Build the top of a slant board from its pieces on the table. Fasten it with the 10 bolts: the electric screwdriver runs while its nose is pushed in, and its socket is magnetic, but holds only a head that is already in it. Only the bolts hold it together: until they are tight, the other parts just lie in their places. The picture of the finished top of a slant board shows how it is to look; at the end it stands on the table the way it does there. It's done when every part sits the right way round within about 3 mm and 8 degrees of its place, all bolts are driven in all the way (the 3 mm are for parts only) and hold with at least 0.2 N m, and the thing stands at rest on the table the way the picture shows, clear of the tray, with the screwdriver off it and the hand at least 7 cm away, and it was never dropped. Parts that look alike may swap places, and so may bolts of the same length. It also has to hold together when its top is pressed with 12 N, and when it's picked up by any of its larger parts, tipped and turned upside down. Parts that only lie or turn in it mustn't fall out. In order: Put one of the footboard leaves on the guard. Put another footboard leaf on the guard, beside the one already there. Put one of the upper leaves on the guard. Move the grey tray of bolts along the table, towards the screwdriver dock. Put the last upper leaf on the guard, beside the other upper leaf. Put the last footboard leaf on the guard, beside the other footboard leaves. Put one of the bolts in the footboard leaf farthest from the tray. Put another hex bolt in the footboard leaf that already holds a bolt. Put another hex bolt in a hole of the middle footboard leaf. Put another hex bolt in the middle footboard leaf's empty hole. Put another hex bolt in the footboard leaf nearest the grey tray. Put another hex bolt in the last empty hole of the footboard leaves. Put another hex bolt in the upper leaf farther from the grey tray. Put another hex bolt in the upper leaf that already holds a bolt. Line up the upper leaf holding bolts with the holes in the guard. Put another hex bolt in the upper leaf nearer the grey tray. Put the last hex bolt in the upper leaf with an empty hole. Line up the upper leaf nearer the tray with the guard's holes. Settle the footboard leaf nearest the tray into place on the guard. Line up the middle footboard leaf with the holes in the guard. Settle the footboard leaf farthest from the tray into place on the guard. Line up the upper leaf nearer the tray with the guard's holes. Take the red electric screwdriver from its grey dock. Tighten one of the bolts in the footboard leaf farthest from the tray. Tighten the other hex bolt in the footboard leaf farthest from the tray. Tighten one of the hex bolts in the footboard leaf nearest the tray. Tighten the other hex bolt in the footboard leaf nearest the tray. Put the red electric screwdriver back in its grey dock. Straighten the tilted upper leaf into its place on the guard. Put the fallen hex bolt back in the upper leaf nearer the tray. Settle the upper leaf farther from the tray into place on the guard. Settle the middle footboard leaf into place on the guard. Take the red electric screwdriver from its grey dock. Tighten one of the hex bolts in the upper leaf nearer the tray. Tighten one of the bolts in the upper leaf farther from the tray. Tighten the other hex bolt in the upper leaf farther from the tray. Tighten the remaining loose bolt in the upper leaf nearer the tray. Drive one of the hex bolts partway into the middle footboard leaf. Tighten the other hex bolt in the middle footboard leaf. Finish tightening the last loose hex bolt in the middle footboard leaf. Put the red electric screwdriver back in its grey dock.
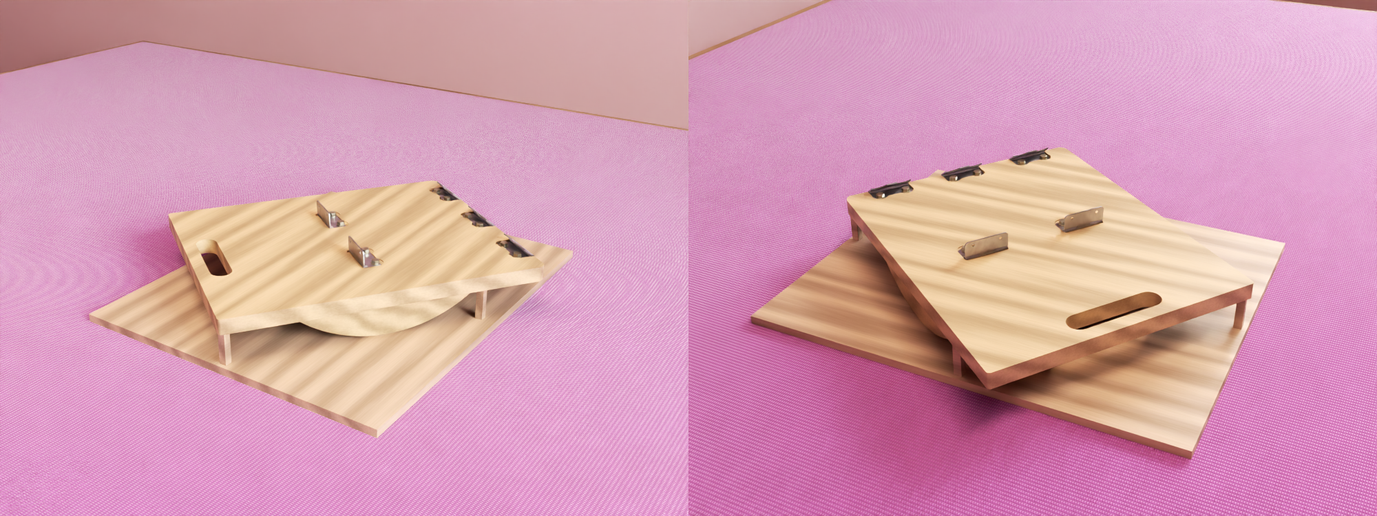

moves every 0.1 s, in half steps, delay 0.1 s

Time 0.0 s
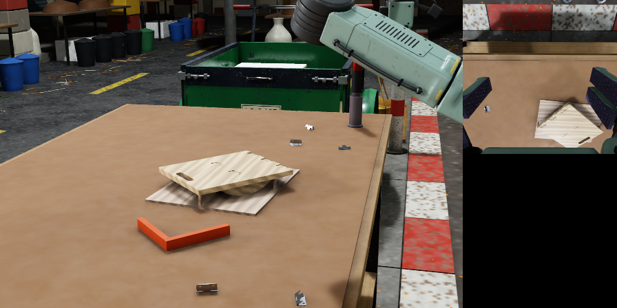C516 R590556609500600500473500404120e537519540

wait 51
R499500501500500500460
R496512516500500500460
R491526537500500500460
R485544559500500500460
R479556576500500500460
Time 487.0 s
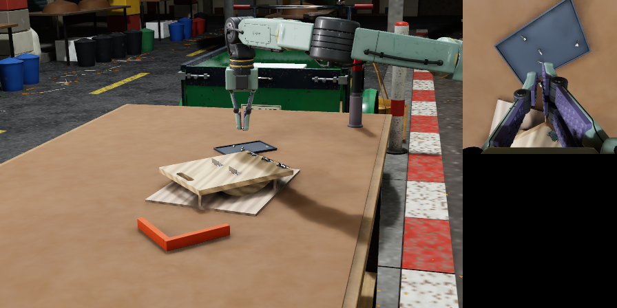C516 R502599665500600500600500490006e551537590

R478498426499552499500
R478500426499552499500
R475500426500550500500
R474500425499550501500
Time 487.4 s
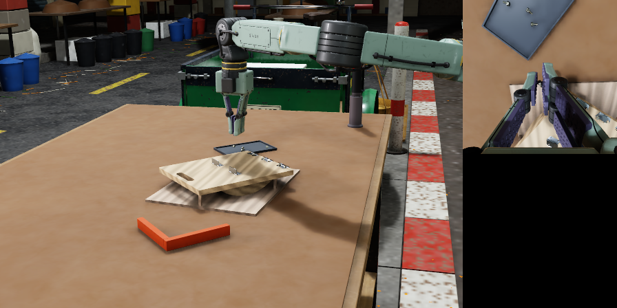C516 R498599649500600500589500454006e553538580

R474502425499550501500
R474504425500552500500
R478504429499550499500
R482508442499542499500
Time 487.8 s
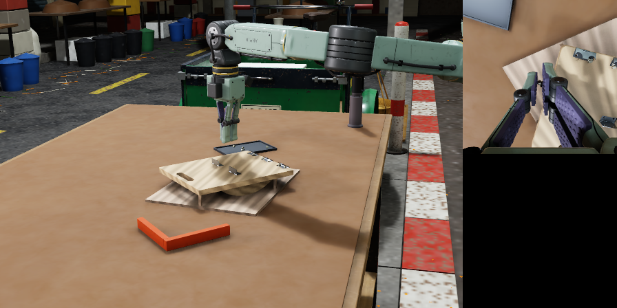C516 R492599634500600500566500425006e556540570

R488516462500526500500
R495520480500512500500
R499514493
hold
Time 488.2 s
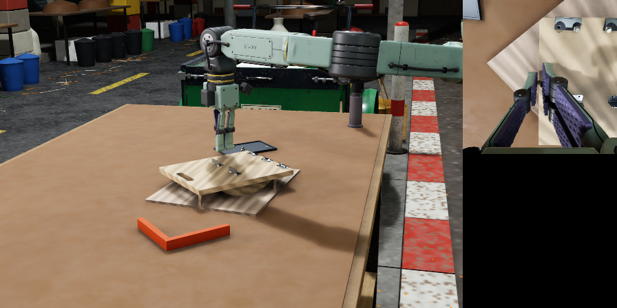C516 R490602626500600500552500415006e557542566

R500500500499500501500
hold
hold
hold
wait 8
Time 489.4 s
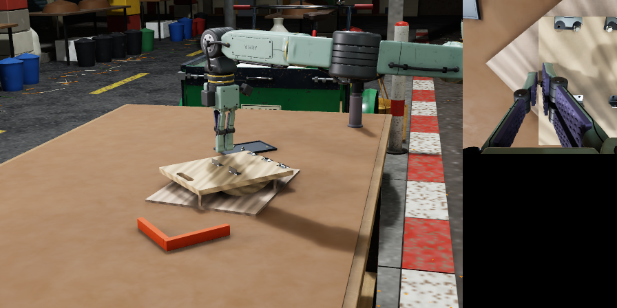C516 R490603626500600499552499415006e557542566

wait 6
R500500500500506500500
R501502499500514500500
R500504497501520499500
R499506496501522499500
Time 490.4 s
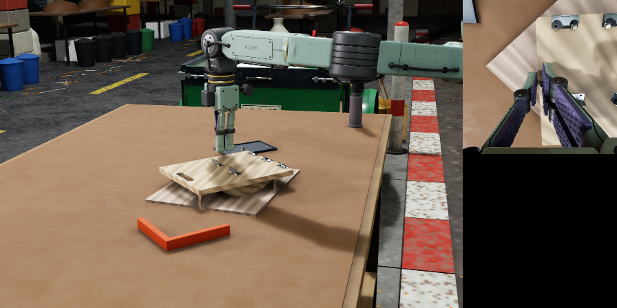C516 R490603626500600499546499411006e557542566

R499506496500522500500
R500506497500522500500
R500506497500522500500
R500506497500522500500
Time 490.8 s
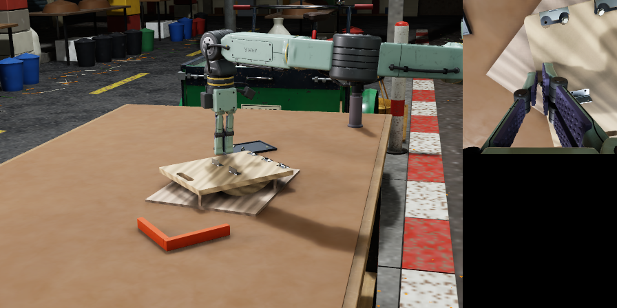C516 R490604625500600500531500405006e557543566

R500506497500520500500
R501506499500512500500
R501506499500506500500
hold
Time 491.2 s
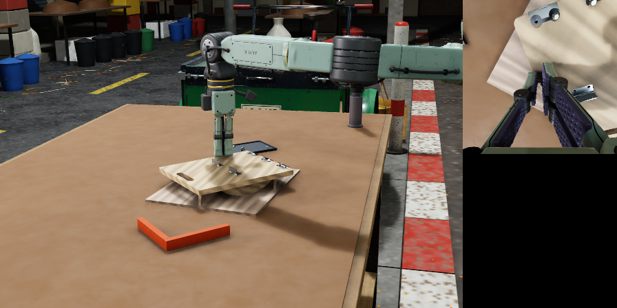C516 R490605625500600500520500402006e557544565

R499500499500500500513
hold
R500500500
hold
